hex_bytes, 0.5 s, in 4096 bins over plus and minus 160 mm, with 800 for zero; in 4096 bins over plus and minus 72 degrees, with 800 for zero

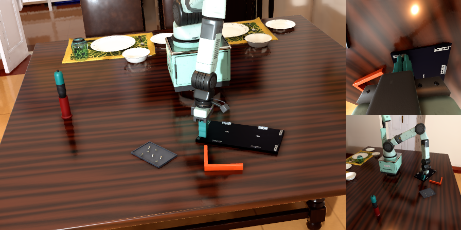R 58 920 1491, -4 100 1, 36 1 93, 6. Camera 947, -3 49 87, 100 6 0

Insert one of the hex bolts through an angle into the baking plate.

8017E5800800800800FF8
